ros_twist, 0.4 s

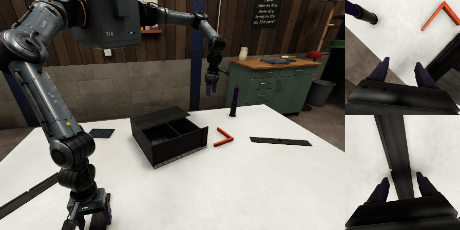R 463 -490 28, 0 0 -100, -65 -76 0, 72. L 430 371 207, 1 0 -100, 0 -100 0, 68. Base. Camera 866 -586 581, -55 69 -46, 79 61 -2

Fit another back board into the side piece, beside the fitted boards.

right_twist: {linear: {x: -0.001, y: -0.001, z: -0.032}, angular: {x: 0.00, y: 0.00, z: 0.00}}
right_gripper: {position: 0.072}
left_twist: {linear: {x: 0.000, y: 0.000, z: 0.000}, angular: {x: 0.00, y: 0.00, z: 0.00}}
left_gripper: {position: 0.068}
cmd_vel: {linear: {x: 0.000, y: 0.000}, angular: {z: 0.000}}
